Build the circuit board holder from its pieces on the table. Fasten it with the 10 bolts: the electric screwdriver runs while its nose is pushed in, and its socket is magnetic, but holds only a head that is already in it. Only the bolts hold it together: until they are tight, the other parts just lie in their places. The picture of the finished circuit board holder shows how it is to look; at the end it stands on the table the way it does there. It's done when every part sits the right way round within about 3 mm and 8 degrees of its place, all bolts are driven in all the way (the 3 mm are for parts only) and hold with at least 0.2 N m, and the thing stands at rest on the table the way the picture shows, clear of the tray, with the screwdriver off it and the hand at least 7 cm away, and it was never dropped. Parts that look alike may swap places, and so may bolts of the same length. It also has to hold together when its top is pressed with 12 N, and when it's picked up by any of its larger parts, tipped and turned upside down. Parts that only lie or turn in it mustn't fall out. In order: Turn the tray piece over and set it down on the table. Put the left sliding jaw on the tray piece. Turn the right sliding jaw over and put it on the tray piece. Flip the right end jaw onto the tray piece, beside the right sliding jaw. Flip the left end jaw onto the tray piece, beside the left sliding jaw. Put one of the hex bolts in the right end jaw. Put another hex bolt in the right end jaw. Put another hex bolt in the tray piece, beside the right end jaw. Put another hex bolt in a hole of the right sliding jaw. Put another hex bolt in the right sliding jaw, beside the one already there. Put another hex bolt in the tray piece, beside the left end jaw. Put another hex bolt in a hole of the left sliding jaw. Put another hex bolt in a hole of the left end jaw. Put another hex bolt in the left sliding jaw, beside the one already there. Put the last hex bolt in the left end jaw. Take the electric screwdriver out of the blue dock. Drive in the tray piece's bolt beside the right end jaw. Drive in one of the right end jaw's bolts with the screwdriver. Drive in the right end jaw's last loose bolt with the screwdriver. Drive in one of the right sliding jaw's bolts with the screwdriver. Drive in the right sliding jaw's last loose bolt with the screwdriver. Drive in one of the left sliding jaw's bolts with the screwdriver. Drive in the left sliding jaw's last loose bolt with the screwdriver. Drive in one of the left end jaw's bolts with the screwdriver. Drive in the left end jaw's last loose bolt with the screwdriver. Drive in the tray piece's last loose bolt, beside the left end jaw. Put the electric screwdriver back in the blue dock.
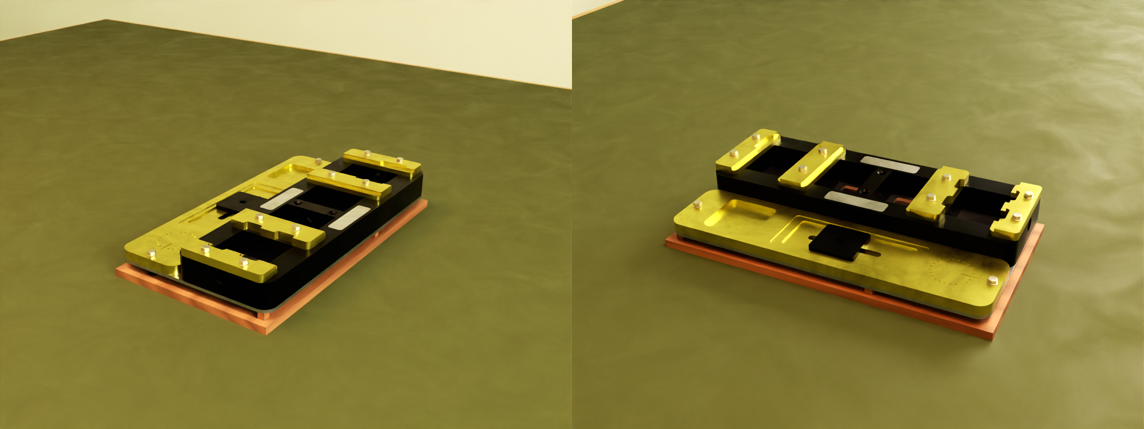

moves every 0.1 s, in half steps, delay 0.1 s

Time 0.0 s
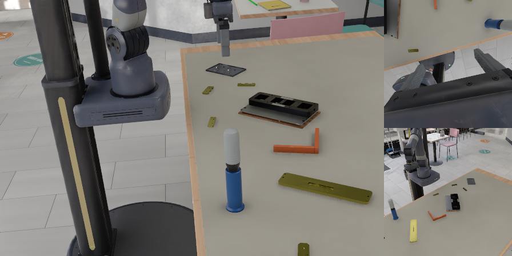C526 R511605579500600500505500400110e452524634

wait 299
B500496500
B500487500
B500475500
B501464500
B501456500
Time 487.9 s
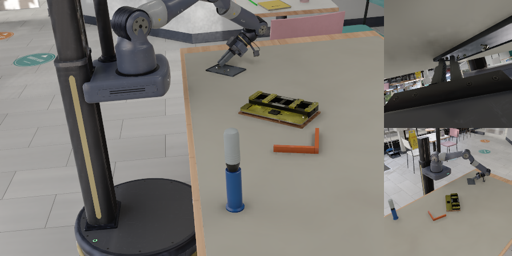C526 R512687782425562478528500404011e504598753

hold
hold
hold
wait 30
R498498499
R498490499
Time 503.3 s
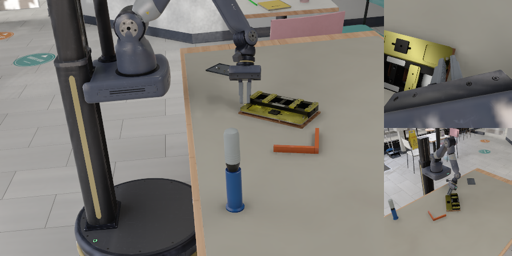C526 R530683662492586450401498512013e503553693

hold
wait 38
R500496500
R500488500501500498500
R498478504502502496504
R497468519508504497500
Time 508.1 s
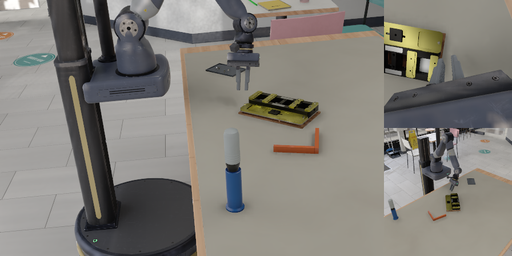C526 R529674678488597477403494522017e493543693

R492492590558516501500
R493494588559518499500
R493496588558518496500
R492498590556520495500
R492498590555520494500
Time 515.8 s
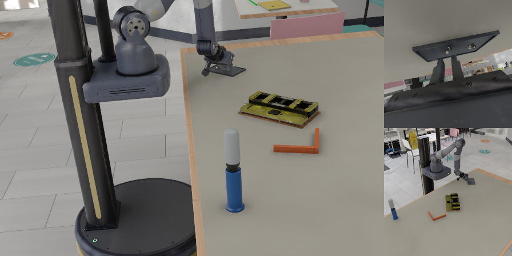C526 R521684765536562570411500546017e505563726

R501510512
R501510507
R500508500
R501504498
R500504500
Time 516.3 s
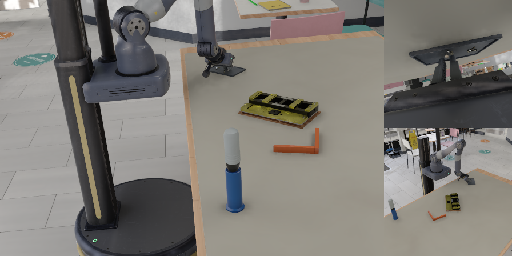C526 R522686767536562570411500546011e506566728

R498504499
R497504496
hold
hold
R500500500500500500489
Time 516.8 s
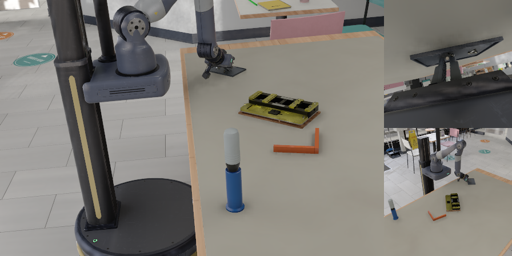C526 R522687766536562570411500546011e506567728

hold
hold
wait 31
R498498499
R498494499
R499484497
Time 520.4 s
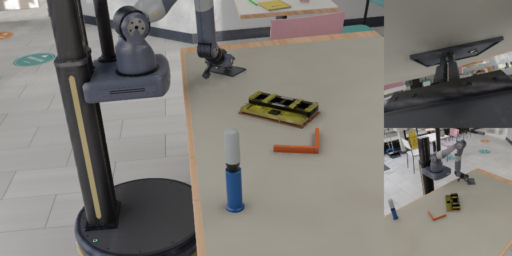C526 R522687767536562570411500546006e506566728

R501472485495492497500
R506462467489484490500
R512460446482472482500
R518464426474460476500
R519472415469456473500
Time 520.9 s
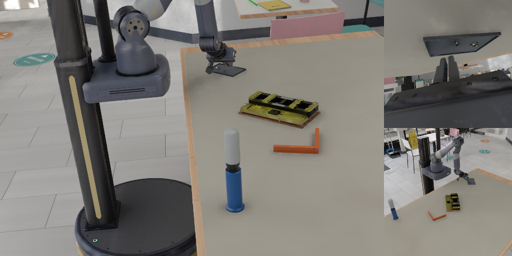C526 R524679758531566568406513531006e502554714

R521478412467454472500
R522482414469454473500
R520484413469454473500
R520484413470454471500
R522484414468454470500
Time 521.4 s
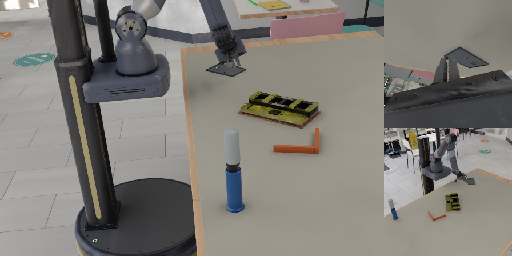C526 R530673734523578559411541481006e495545697

R522486414467454472500
R522488414469456473500
R522490414470454471500
R522492414468454470500
R522492414467456472500
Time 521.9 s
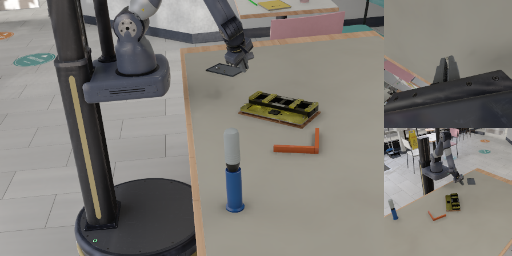C526 R536670710523586545444550434006e490541687

R520492413469456473500
R518496413469454473500
R521496412469454473500
R521498412468456470500
R522500414470456471500
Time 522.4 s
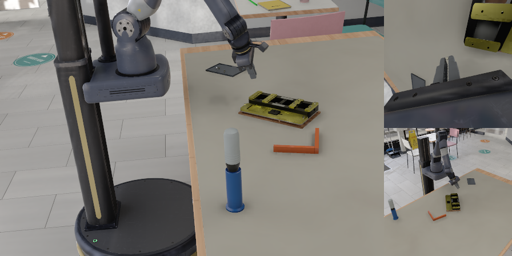C526 R543668686531590531491535407006e487541678

R521504416469456473500
R518508421471460474500
R516510434475466478500
R511516447480472483500
R508518466487482486500
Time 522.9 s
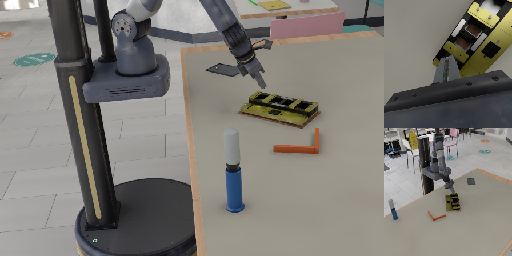C526 R548671665543588522532508406006e488545669

R502520483493490492500
R498516495
R498512499
R500508500
hold
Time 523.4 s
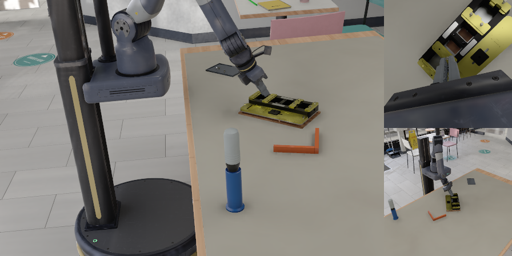C526 R549675661545587521539502408006e491548666

hold
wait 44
R498500499
R497504501
R499506502
R499504502
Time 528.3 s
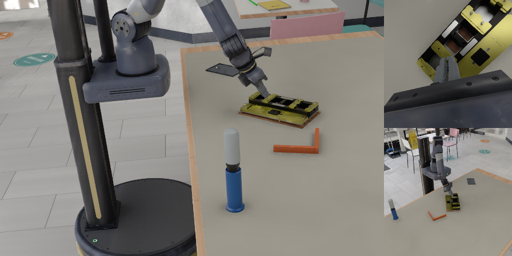C526 R549676662545587521539502408006e491548666

R500504500
hold
R500502500
hold
hold
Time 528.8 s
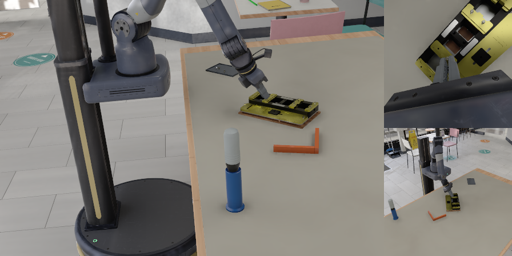C526 R549677662545587521539502408006e492549665

R498500499
R498502499
R499502502
hold
hold
R498500499
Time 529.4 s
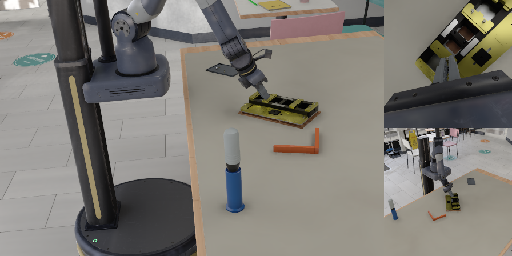C526 R549678662545587521539502408006e492550665

hold
hold
R499500502
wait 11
R498498499500500500514
R498498499500500500507
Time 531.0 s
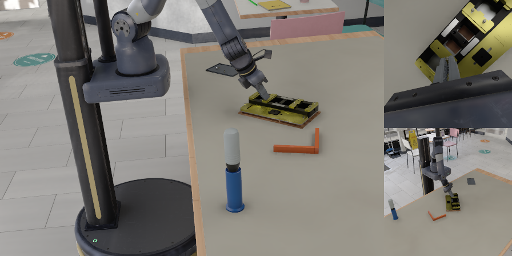C526 R549678662545587521539502408008e492550665

hold
R500500500
hold
hold
hold
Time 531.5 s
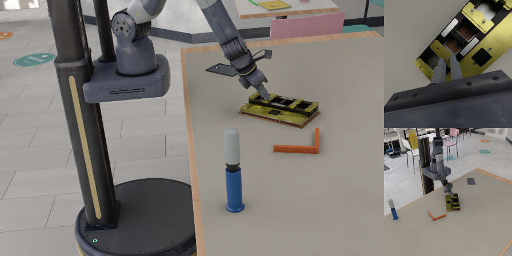C526 R549678662545587521539502408013e492550665

hold
hold
hold
hold
hold
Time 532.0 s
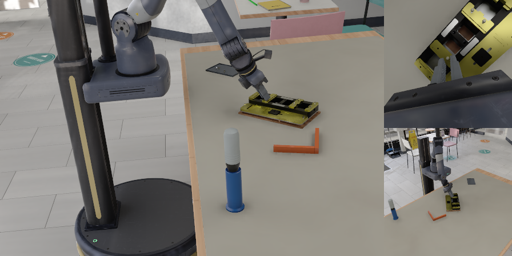C526 R549678662545587521539502408013e492550665

hold
hold
hold
hold
hold
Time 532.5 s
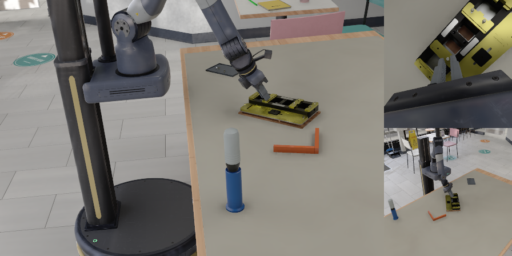C526 R549678662545587521539502408013e492550665

hold
hold
hold
hold
hold
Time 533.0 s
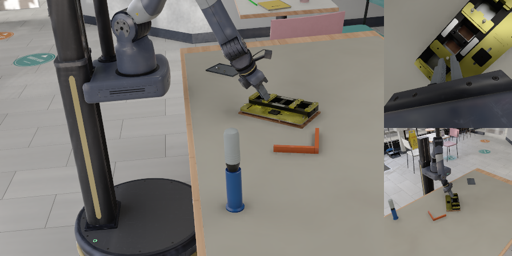C526 R549678662545587521539502408013e492550665

hold
hold
hold
hold
hold
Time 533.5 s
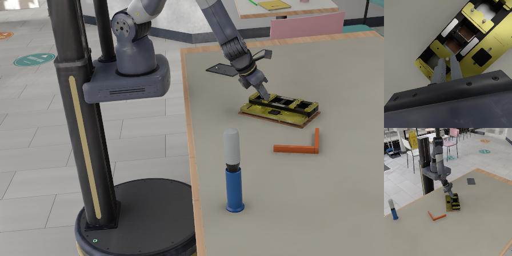C526 R549678662545587521539502408013e492550665

hold
hold
hold
hold
hold
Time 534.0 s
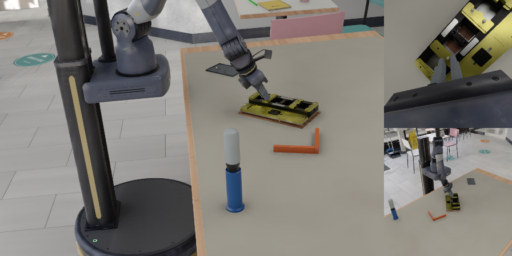C526 R549678662545587521539502408013e492550665

hold
hold
hold
hold
hold
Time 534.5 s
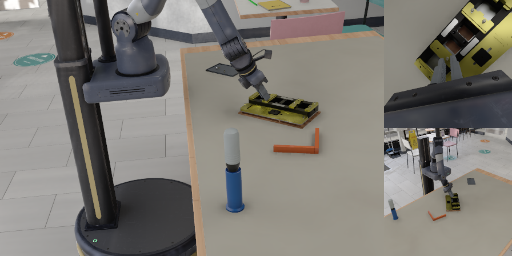C526 R549678662545587521539502408013e492550665

hold
hold
hold
hold
hold
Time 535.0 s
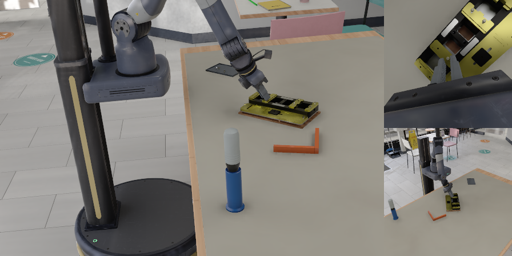C526 R549678662545587521539502408013e492550665

hold
hold
hold
hold
hold
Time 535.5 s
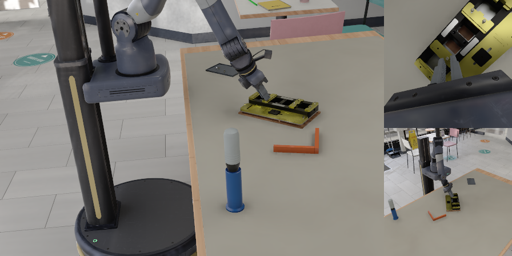C526 R549678662545587521539502408013e492550665

hold
R498494499
R498484499
R497472510498498504504
R491464527495492509500
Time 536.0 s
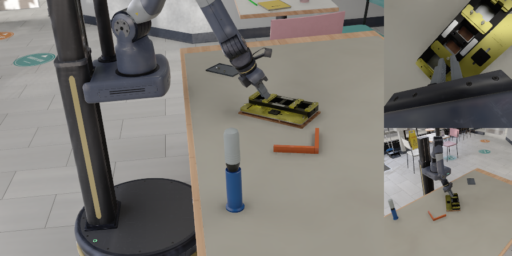C526 R549675662544587520539502408017e491547667

R484468548494486517500
R477478567490482524500
R474486581485478528500
R472490589483474529500
R470494593479472532500
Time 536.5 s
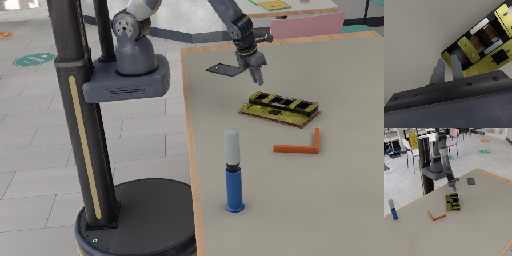C526 R543669681521597516555502417017e488540682

R467498595475472530500
R468500594475474527500
R469500594475474527500
R470502593475474527500
R468506592474474525500
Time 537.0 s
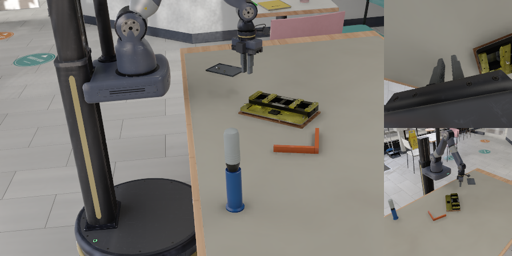C526 R534669707493599493575501433017e491542704

R468508592472472524500
R469508590471474521500
R469510590470474518500
R470512593470474518500
R472512589468474518500
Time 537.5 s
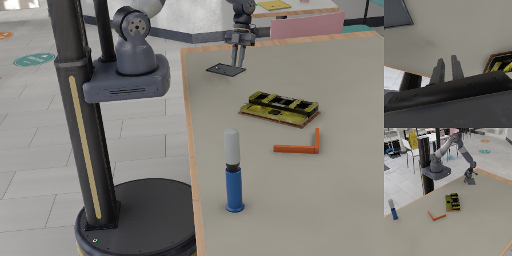C526 R526672733480590461589500454017e493552730

R473514587468474515500
R471516586469474513500
R472518585469474511500
R473522578470476509500
R475524566472480506500
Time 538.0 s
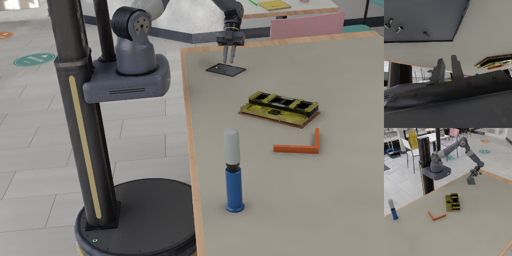C526 R519677757484571431597500478017e490572756

R482526549480486503500
R489526530487490503500
R494522512
R495516504
R498508499
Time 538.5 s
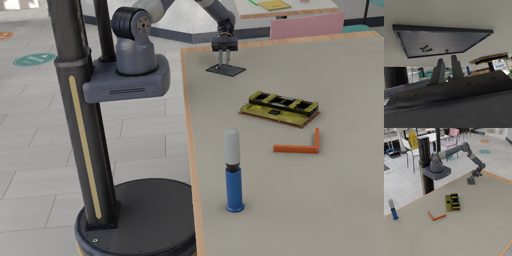C526 R516683765488562423599500485017e487584765

hold
hold
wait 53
R499500497500498500494
R500504491500496500500
R499506488500494500500
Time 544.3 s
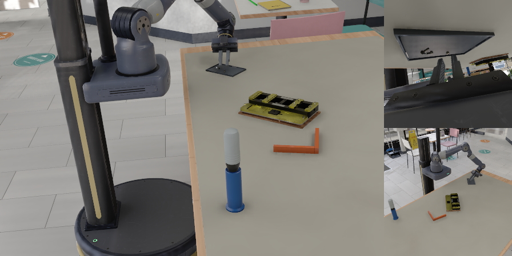C526 R516684765489562423599500486012e487585765

R499506488500492500500
R500506491500494500500
R501506494
R500506496
R499504497
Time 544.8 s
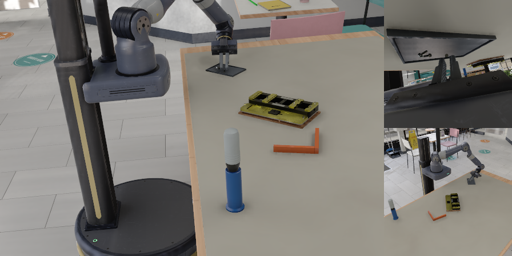C526 R516686763492562422600500491011e487585765

R499504497
R498504499
R498502499
hold
R499500497500500500489
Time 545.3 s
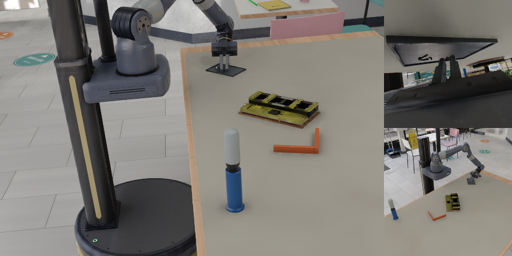C526 R516687763492562422600500490011e488586765

hold
hold
hold
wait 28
R498494499
R498486499503500499500
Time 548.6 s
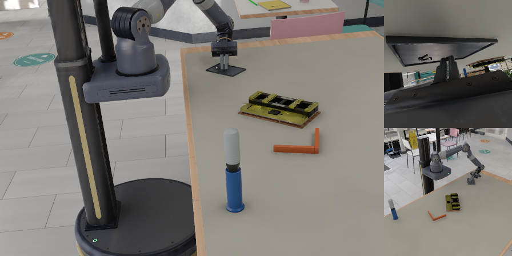C526 R516687762492562422600500490006e487585765

R500476491505500503500
R503466477511504510500
R510462458521510520500
R515464436532514530500
R518468421539516534500
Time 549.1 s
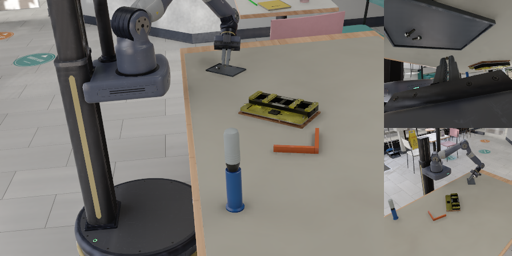C526 R518679754478571434598517486006e492572754

R517472419543518531500
R517478419544518523500
R517482419547518518500
R517484419548518511500
R518484417547520504500
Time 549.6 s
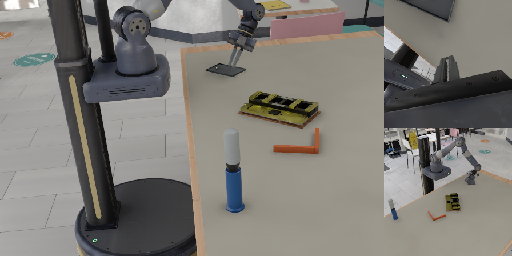C526 R524673731453585475588544484006e502558725

R516484416547520497500
R516486412547520493500
R517488414543520486500
R518490413540520480500
R517492410534520473500
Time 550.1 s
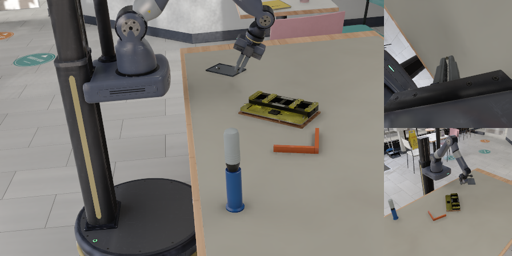C526 R529670708461590521589543486006e500550695

R517492410530520468500
R518494408525520464500
R521496407520518461500
R520500409513516462500
R518506413508514463500
